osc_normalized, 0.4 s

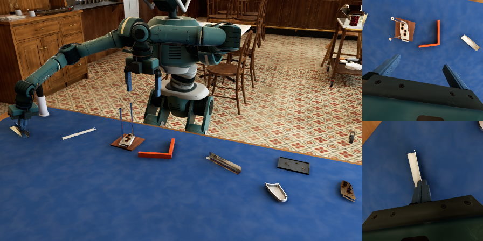R 553 -501 19, 5 -32 -95, -95 27 -14, 0. L 469 103 276, 0 0 -100, 0 100 0, 110. Base. Camera 1353 665 670, -81 -38 -44, -43 90 1

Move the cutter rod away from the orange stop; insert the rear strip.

[-0.013, 0.081, 0.158, 0.006, 0.004, 0.007, 1.00, -0.046, -0.111, -0.027, 0.000, 0.000, 0.222, -0.84, 0.000, 0.000, 0.000]
